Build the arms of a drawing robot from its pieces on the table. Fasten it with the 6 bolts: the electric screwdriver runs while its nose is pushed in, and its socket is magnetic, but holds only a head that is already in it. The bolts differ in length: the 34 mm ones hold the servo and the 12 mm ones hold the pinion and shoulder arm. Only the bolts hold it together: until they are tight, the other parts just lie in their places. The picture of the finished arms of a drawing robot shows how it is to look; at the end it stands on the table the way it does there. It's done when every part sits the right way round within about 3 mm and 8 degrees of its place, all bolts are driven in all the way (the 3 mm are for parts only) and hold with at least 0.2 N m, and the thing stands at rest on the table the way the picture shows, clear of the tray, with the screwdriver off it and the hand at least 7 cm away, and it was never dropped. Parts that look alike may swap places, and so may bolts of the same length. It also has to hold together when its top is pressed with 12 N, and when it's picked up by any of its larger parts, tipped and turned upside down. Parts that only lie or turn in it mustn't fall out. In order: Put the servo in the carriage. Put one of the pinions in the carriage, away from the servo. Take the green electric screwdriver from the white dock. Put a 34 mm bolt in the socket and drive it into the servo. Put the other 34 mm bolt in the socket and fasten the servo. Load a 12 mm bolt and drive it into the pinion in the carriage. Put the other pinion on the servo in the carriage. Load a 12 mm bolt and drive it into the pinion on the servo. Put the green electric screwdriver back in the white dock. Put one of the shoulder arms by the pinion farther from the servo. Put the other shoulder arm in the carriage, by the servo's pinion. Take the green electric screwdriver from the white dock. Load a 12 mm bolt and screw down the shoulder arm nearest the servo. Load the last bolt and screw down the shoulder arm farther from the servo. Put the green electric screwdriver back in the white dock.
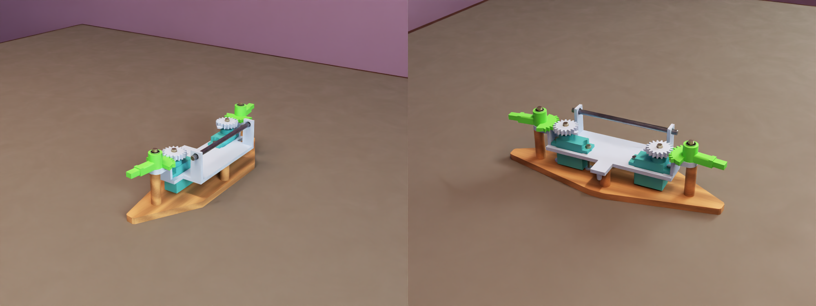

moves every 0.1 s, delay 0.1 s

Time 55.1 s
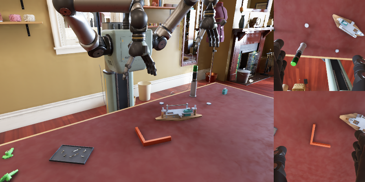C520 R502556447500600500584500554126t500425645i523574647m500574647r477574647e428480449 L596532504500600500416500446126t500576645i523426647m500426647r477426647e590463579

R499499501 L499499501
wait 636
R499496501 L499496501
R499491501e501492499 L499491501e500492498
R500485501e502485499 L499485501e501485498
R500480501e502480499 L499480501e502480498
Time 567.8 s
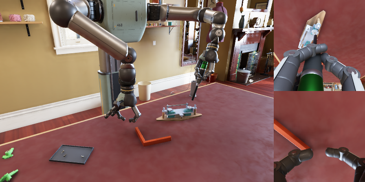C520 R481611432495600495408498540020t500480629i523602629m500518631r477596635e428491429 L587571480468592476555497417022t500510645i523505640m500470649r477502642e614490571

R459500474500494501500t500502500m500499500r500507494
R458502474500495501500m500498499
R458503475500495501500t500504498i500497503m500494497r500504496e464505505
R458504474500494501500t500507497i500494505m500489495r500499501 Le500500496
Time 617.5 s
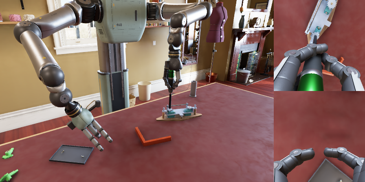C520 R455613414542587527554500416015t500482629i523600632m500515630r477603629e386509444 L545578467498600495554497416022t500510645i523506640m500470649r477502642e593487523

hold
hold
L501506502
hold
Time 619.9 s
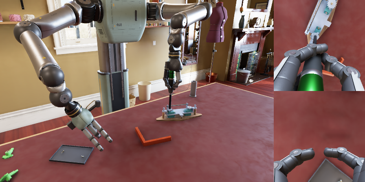C520 R455613414542587527554500416015t500482629i523600632m500515630r477603629e386509444 L545579467498600495554497416022t500509645i523506640m500470649r477502642e593487523

Lr500500501
hold
L500506503
hold
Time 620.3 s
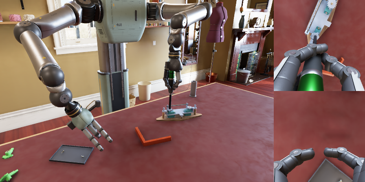C520 R455613414542587527554500416015t500482629i523600632m500515630r477603629e387509444 L545579467498600495554497416022t500509645i523506640m500470649r477501643e593487523

Lr500501499
hold
hold
hold
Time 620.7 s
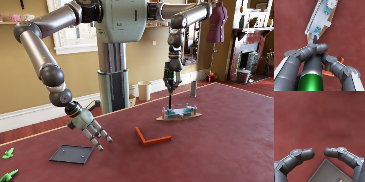C520 R455613414542587527554500416015t500482629i523600632m500515630r477603629e387509444 L545579467498600495554497416022t500509645i523506640m500470649r477502642e593487523

hold
hold
L500506502
hold
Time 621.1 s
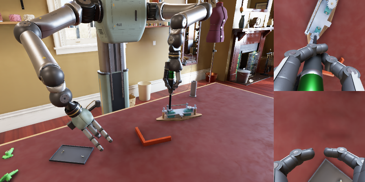C520 R455613414542587527554500416015t500482629i523600632m500515630r477603629e387509444 L545579467498600495554497416022t500509645i523506640m500470649r477502642e593487523

L501506503
Lr500499501
hold
hold
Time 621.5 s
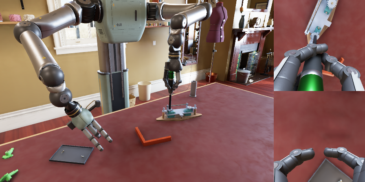C520 R455613414542587527554500416015t500482629i523600632m500515630r477603629e386509444 L545579467498600495554497416022t500509645i523506640m500469649r477501643e593487523

Lr500501499
hold
hold
hold
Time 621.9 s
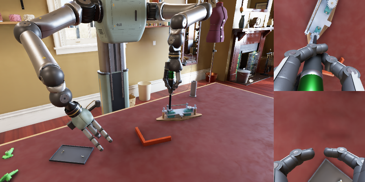C520 R455613414542587527554500416015t500482629i523600632m500515630r477603629e387509444 L545579467498600495554497416022t500509645i523506640m500469649r477502642e593487523

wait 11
Le498542505
hold
Lt500471481m500536490r500505497
hold
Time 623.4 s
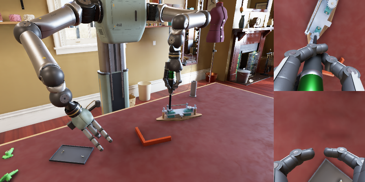C520 R455613414542587527554500416015t500482629i523600632m500515630r477603629e386509444 L545579467498600495554497416022t500509645i523506640m500469649r477502642e593497525

hold
Lm500538489r500503499
L500504504
L501500504
